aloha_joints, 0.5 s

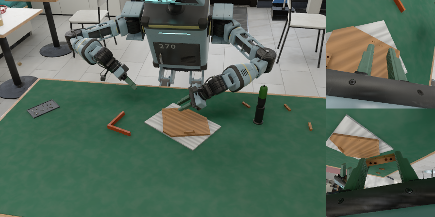R joints 104 63 -75 119 109 -61 110, 446 -168 903, 0 65 -76, -88 -36 -31, 51. L joints 105 43 -82 92 -58 53 -30, 554 85 878, 0 -79 -61, -89 -28 37, 25. Torso joints 355. Base. Camera 1770 258 1752, -79 -17 -59, -18 98 -4
[1.838, 0.757, -1.423, 1.600, -1.020, 0.926, -0.524, 0.22, 1.824, 1.108, -1.315, 2.080, 1.906, -1.063, 1.920, 0.46, 0.355, 0.000, 0.000, 0.000]

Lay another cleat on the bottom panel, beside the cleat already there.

[1.588, 0.797, -1.226, 1.658, -0.745, 0.820, -0.708, 0.22, 1.683, 0.905, -1.214, 1.992, 1.988, -0.825, 1.689, 0.36, 0.355, 0.000, 0.000, 0.000]
